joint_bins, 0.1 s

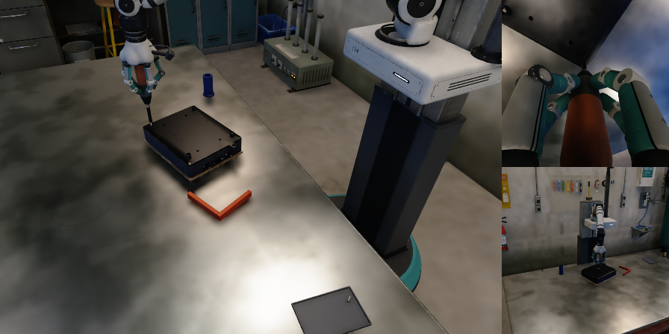R joints 26 69 43 1 66 -22, 724 -323 216, 2 0 -100, 100 -8 2, 30, tips 0 -24 145, 22 -7 146, 13 18 146, -13 18 146, -22 -7 146. Torso joints 791. Base. Camera 874 729 773, -34 -68 -65, -90 43 2

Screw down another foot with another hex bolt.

128 128 128 128 127 128 24 128 128 128 128 128 128 128 128 128 128 128 128 128 128 128 128 128 128 128
